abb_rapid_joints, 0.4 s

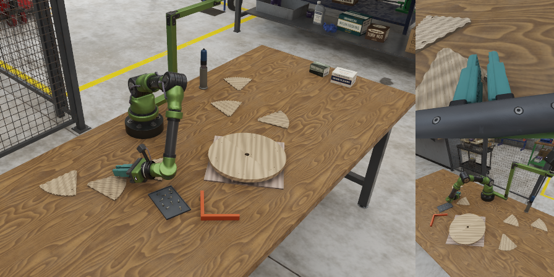R joints 13 60 -23 97 -63 96 -61, 182 -298 35, -89 -34 -30, -35 94 0, 13. Camera 1272 -1065 1079, -53 63 -57, 76 65 2
MoveAbsJ [12.9,59.5,-23.2,97.0,-62.9,95.8,-61.4], vmax, fine, tool0;
g_MoveTo 13.3;

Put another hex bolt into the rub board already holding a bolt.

MoveAbsJ [13.7,50.8,-20.4,100.3,-61.7,90.0,-66.7], vmax, fine, tool0;
g_MoveTo 17.2;
